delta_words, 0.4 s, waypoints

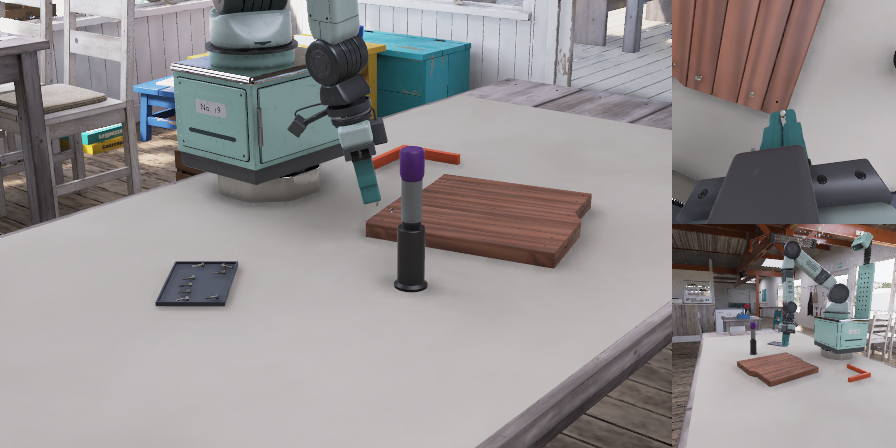R 47 509 1526, 23 97 -1, 2 -2 -100, 6. Camera 583, -1 34 94, 100 1 0

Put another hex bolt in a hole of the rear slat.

R right 17 down 13 away 9 tipaway 1 tipright 7 close 6
